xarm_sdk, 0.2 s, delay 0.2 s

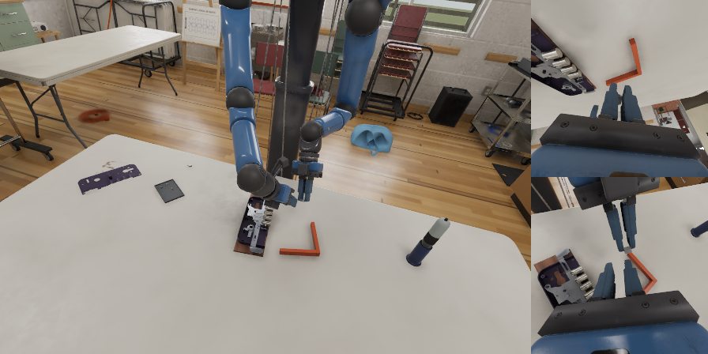R 462 139 141, -54 43 -72, 28 90 33, 20. L 411 179 127, 58 14 -80, 18 94 29, 12. Base. Camera 1062 191 724, -75 -18 -64, -30 95 8
right.set_servo_cartesian([462.0, 138.8, 141.0, 155.4, -37.6, 178.2])
right.set_gripper_position(180)
left.set_servo_cartesian([410.9, 179.4, 126.9, 160.0, 31.1, 158.7])
left.set_gripper_position(107)
base.move(0.0, 0.0, 0.0)

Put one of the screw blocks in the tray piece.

right.set_servo_cartesian([461.9, 138.0, 140.6, 155.3, -37.5, 178.3])
left.set_servo_cartesian([420.7, 156.1, 125.7, 156.6, 32.9, 149.3])
left.set_gripper_position(76)
base.move(0.0, 0.1, 0.0)
